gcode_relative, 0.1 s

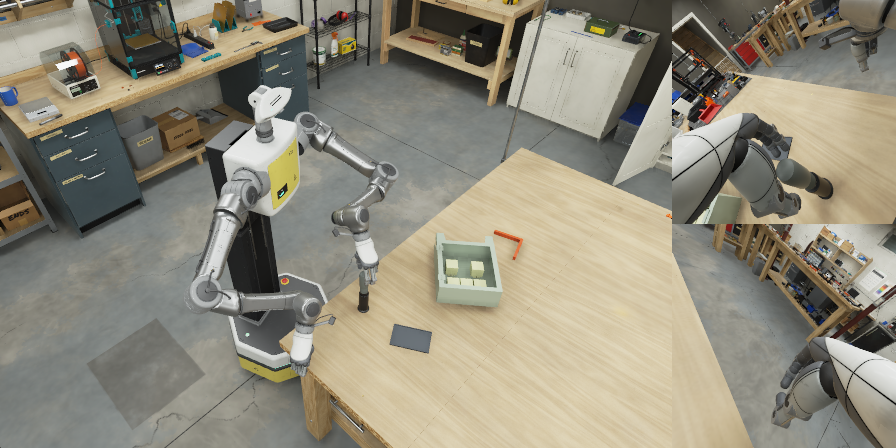R 468 -533 83, 0 0 -100, 17 -98 0, 0, tips 18 39 122, 19 63 124, 7 47 80, -11 44 71. L 525 -157 206, -5 6 -100, -76 65 7, 62, tips 12 -11 134, 26 -90 135, 7 -89 135, -11 -43 72. Base. Camera 942 -1268 1554, -32 66 -68, 91 42 -1

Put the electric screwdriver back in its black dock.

T2 G91 G1 X0.2 Y-0.2 Z11.1 A0.0 B0.0 C0.0 S61.9
